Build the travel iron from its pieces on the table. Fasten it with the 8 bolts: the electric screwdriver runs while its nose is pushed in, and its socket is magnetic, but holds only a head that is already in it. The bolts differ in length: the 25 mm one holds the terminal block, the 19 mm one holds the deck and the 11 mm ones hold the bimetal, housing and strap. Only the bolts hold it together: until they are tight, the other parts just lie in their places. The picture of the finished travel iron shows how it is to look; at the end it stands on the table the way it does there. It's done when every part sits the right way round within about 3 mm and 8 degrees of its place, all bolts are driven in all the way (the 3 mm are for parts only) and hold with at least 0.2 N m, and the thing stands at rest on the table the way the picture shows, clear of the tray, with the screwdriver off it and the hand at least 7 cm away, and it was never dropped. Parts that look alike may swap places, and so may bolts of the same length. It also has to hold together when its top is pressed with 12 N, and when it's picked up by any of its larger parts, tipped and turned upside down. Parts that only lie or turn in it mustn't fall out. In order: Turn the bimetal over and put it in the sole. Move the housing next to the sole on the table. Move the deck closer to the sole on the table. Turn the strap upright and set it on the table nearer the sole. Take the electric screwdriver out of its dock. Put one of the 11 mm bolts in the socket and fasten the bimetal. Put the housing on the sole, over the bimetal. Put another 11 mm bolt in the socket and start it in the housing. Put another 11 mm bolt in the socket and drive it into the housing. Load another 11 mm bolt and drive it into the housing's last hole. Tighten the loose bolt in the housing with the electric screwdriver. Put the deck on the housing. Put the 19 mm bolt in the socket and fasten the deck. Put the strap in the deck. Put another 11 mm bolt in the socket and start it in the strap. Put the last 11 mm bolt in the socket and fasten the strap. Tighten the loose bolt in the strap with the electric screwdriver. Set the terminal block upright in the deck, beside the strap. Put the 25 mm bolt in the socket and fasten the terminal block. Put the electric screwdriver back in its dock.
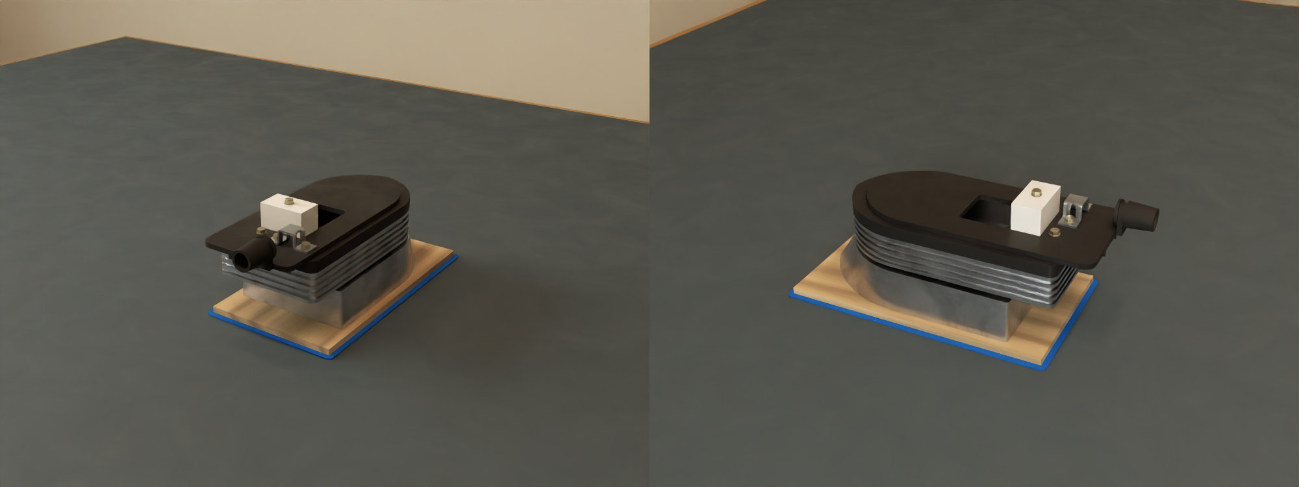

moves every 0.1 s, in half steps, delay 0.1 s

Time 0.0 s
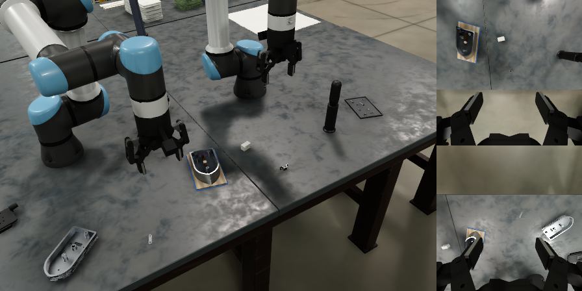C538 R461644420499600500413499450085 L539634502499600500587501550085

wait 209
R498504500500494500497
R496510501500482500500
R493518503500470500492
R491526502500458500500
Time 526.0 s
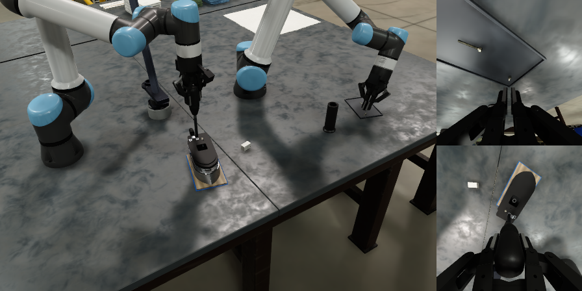C538 R472657515498600499430498429035 L637705567467588467571500429006

hold
hold
hold
hold
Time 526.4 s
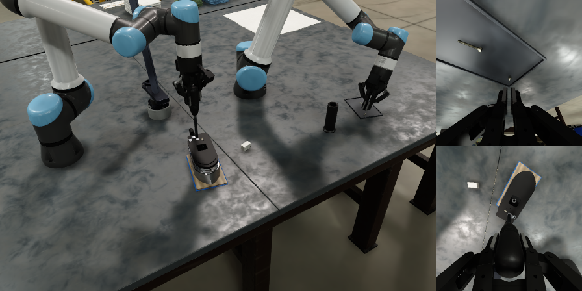C538 R472657515498600499430498429035 L637705567467588467571500429006

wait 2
R503500497
R503502497
R502504498
hold
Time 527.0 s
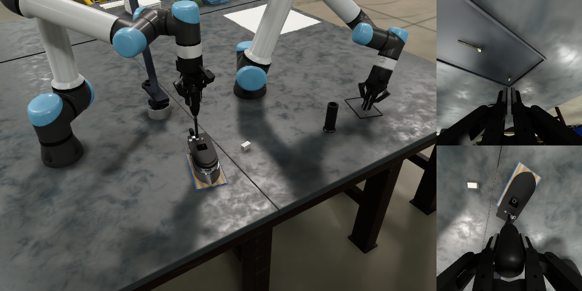C538 R473657515498600500430498429035 L637705567467588467571500429006

R502502502
R499502504
R495502505
R493502503
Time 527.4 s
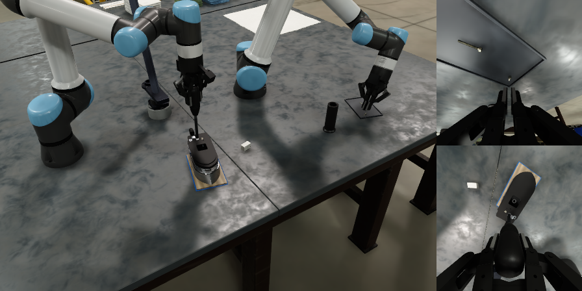C538 R473657515498600499430498429035 L637705567467588467571500429006

R494502499
R497500497
R499502496
R503502497
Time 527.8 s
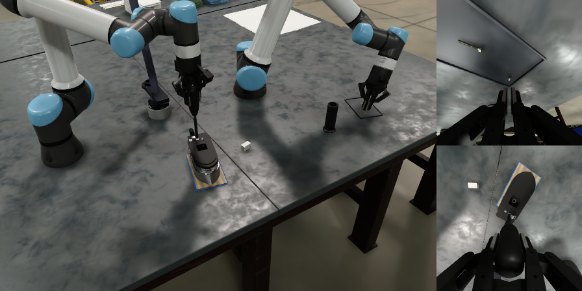C538 R472657515499600499430499429035 L637705567467588467571500429006

hold
R504502499
hold
R502502500
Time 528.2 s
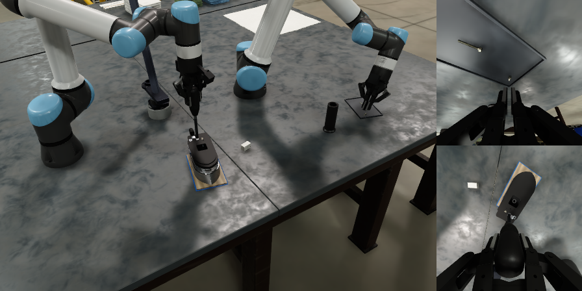C538 R473657514498600500430499429035 L637705567467588467571500429006

R500502500498500498500
hold
R500500500
hold
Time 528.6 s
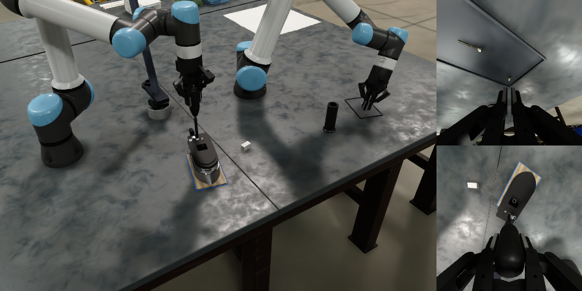C538 R473657514498600500429499429035 L637705567467588467571500429006

hold
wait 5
R502504498
R502506498
R502508500
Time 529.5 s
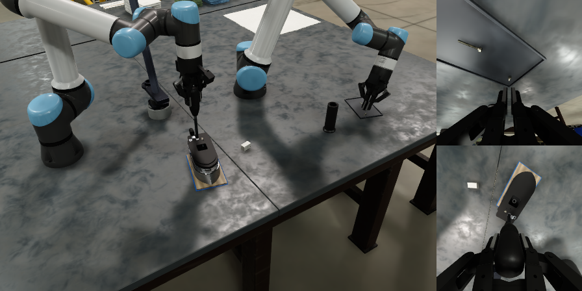C538 R473657514498600500429499429035 L637705567467588467571500429006

R502508500
hold
hold
R500506500
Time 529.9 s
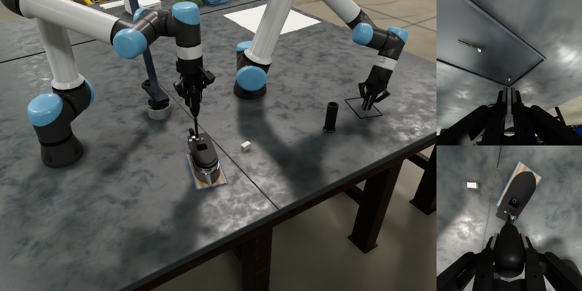C538 R473658515498600500429498429035 L637705567467588467571500429006

hold
hold
hold
hold
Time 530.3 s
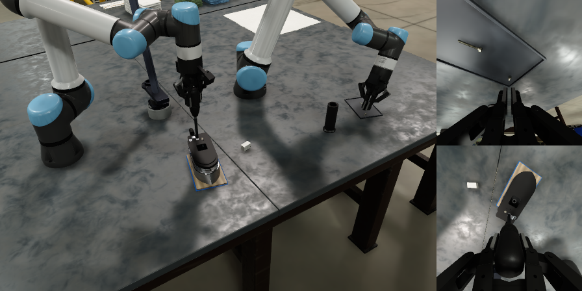C538 R473658515498600499430498429035 L637705567467588467571500429006

hold
hold
hold
hold
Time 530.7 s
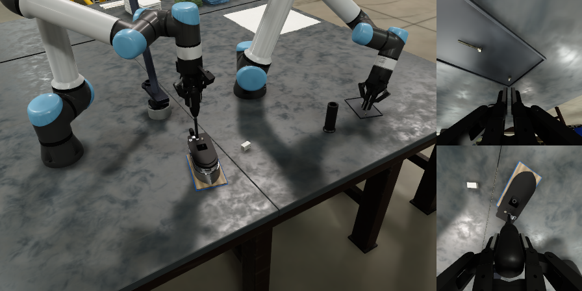C538 R473658515498600499430498429035 L637705567467588467571500429006

R502500500
R502494500
R502494500
hold
